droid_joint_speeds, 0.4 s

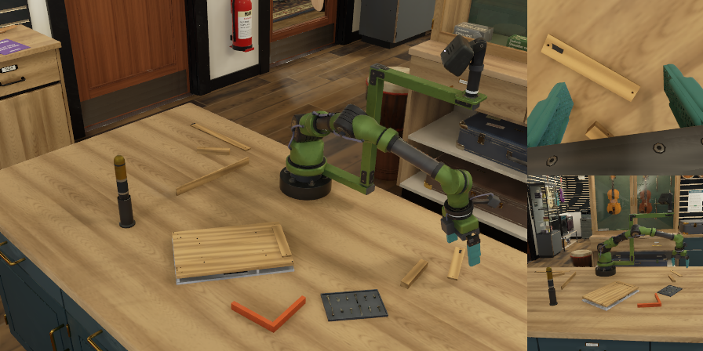R joints -61 60 43 59 -46 77 101, 40 582 79, -23 12 -97, 47 88 0, 94. Camera 1329 1145 1051, -61 -61 -50, -71 70 0

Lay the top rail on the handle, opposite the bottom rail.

[0.00, 0.05, 0.09, -0.03, -0.17, 0.11, -0.14, 0.14]
